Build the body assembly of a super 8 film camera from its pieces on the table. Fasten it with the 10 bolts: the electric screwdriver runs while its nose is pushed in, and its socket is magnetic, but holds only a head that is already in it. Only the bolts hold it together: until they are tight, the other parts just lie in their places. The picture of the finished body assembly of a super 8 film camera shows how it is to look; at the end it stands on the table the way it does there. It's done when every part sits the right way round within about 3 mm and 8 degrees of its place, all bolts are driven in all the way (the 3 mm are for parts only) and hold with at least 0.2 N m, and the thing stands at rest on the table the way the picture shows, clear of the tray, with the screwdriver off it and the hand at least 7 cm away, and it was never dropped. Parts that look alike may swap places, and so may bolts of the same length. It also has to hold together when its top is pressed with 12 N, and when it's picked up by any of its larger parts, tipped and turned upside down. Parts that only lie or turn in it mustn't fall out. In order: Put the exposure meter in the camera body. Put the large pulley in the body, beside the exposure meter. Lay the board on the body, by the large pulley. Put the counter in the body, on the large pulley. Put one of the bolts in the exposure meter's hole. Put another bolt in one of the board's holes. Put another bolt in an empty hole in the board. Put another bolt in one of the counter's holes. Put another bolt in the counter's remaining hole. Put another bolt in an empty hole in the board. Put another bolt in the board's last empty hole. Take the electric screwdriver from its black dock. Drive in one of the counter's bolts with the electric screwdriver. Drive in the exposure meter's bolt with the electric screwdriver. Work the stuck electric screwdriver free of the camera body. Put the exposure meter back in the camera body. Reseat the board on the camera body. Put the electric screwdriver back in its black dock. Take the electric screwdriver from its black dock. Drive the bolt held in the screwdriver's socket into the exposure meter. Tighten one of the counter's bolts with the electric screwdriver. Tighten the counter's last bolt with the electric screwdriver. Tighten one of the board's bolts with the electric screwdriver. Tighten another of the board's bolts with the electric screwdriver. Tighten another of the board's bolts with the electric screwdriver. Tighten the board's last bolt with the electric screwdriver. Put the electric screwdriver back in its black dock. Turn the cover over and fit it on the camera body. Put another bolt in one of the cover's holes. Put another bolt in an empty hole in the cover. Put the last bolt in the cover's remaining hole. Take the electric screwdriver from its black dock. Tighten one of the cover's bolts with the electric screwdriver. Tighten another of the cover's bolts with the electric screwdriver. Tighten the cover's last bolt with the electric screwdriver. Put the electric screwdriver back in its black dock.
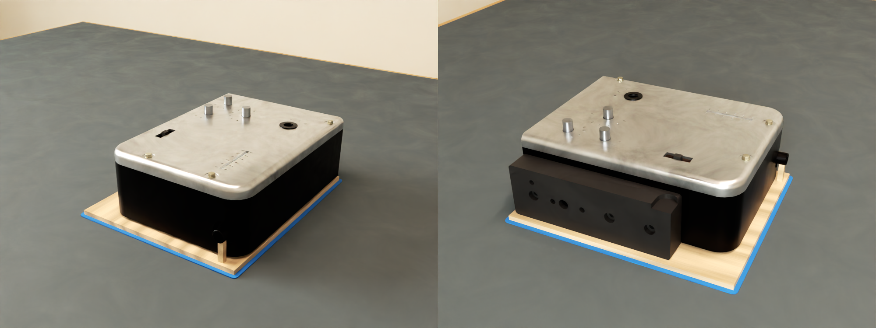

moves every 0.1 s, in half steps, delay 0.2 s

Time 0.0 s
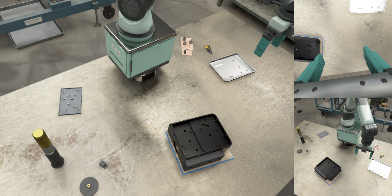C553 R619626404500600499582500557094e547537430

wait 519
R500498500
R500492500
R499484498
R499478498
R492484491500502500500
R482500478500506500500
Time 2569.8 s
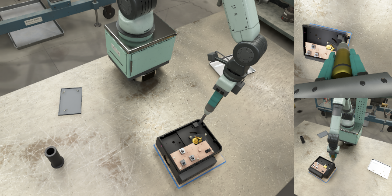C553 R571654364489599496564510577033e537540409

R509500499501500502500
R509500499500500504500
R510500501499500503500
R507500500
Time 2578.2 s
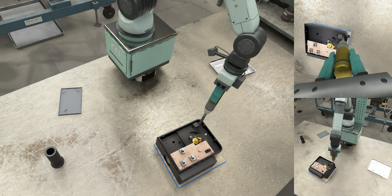C553 R572651365490599491563513576033e536537413

R504502510496500500500
R500498507
R498498504500500496500
R492498503500498493500
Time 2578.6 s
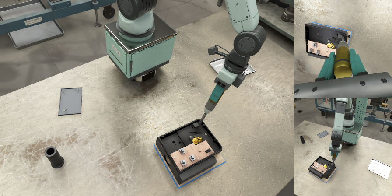C553 R572651366489599489564515575033e536537414

R488500500502498492500
R488500500502500492500
R494500501500500493500
R497498502
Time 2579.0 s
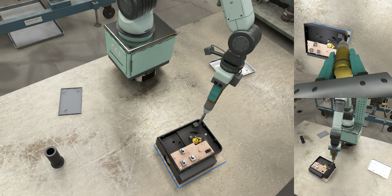C553 R570650366494599489564512576033e533535414

R502500503500500500500
R505500504499500503500
R507500507498500504500
R506502506498500504500
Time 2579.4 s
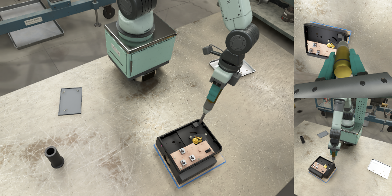C553 R570650366494599489564512576033e533535415

R505500504
hold
R499500503
R496500500502500496500
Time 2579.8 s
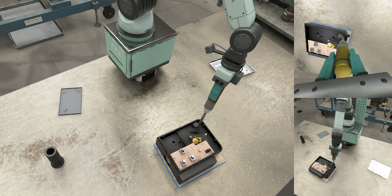C553 R571650367492599487564515576033e535535416

R492498498504500495500
R493498500502500496500
R494500499502500496500
hold
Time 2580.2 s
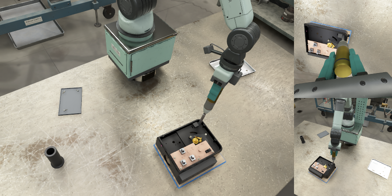C553 R570649367495599488564512576033e533535415

R502500503501500502500
R506500506499500503500
R506500506499500503500
R502500503501500502500
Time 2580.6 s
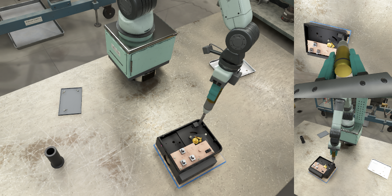C553 R570649366495599489564512576033e532534415

hold
hold
R501500502
hold
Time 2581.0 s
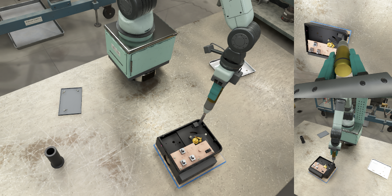C553 R571649367494599488564513576033e533534416

R500498504
hold
R503502505
R501500502
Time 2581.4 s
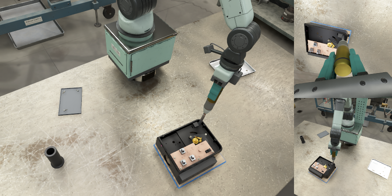C553 R570649367495599489564512576033e532534415

hold
hold
R499504503
R500502504
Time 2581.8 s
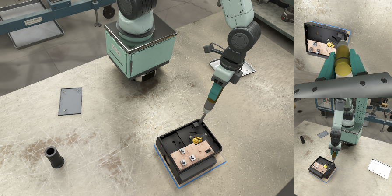C553 R571649367494599488564513576033e533534416

hold
R500502500
hold
R499502503
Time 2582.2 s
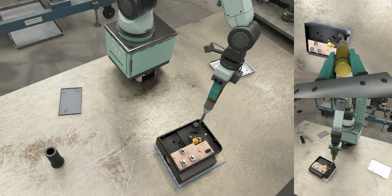C553 R571649367494599488564513576033e533534416

hold
R499504503
R499502503
hold
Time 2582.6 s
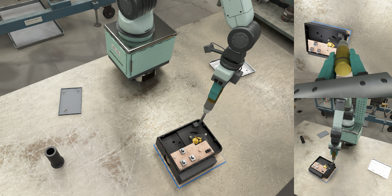C553 R571649367494599488564513576033e533534416

hold
hold
R500502504499500503500
R504502510497500502500
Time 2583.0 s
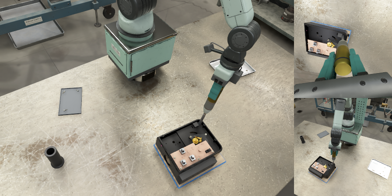C553 R571648367495599488564513576033e533534416

R501502509
R497500507499500498500
R494498501501500497500
R493498500502502496500
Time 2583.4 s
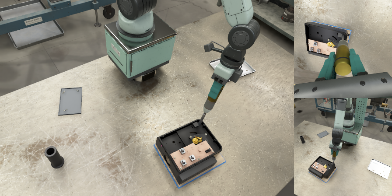C553 R571648368494599486564515576033e533534417

R492498498504500495500
R489498497506500494500
R492500498504500495500
R496500500
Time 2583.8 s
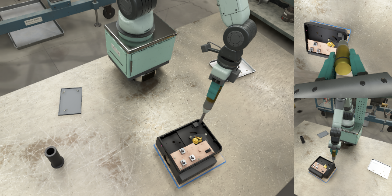C553 R569648367499599487564510576033e530533417

R499500503503500501500
R501500506499500503500
R504500510498502504500
R505502508499500506500
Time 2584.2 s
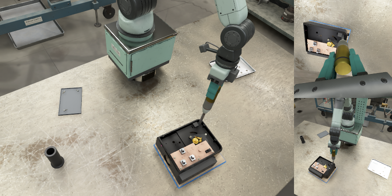C553 R569648367499599487564511576033e529532417

R504500507
hold
R496498500504502500500
R493498497506502499500
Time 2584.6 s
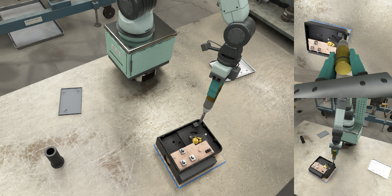C553 R570648368497599484564514576033e531532419

R492498495508500497500
R492498495506500499500
hold
R497500499
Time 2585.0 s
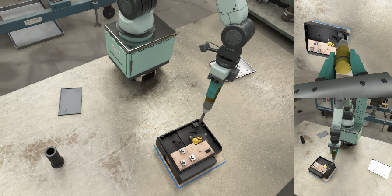C553 R569648367499599487564511576033e529532417

R499500503501502502500
R503502505499502503500
R503500508
R500500504502500503500
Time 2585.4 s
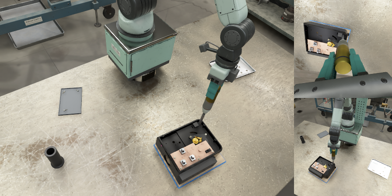C553 R569647367500599487564510576033e529532417

R499500503
hold
hold
R499498503
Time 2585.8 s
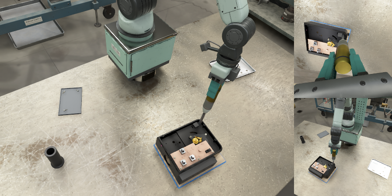C553 R569647368499599486564512576033e530532418

hold
R498500504
hold
hold
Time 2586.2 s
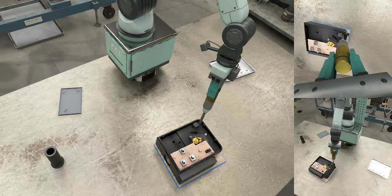C553 R569647367498599486564512576033e530532418

R500504504
R500502500
hold
hold
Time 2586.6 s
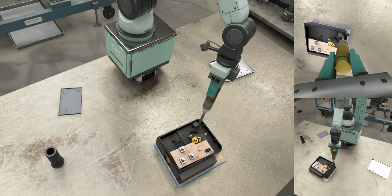C553 R569647368498599487564511576033e530532418

hold
hold
hold
R498504501
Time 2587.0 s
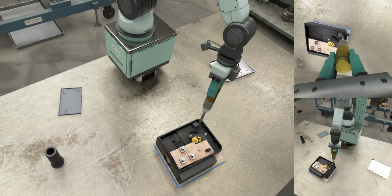C553 R569647368498599487564512576033e530532418

R498502501
hold
hold
hold
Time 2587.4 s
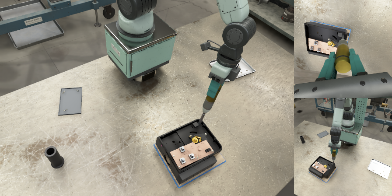C553 R569647368498599486564512576033e530532418

R498504501
R499500498504500502500
R499498494507500500500
R500500496508500502500
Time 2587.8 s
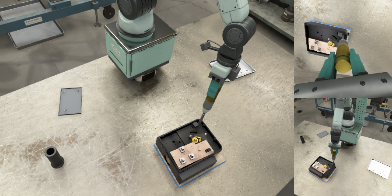C553 R569647368498599486564512576033e530532418

R500500496
R500500500
hold
hold
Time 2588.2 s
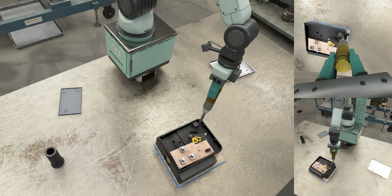C553 R569646366498599489564509576033e529533416

R498500501503502501500
hold
hold
hold
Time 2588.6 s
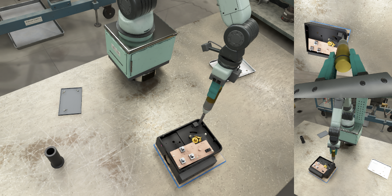C553 R569646366498599489564509576033e529533416

R501504502503500501509
hold
hold
hold
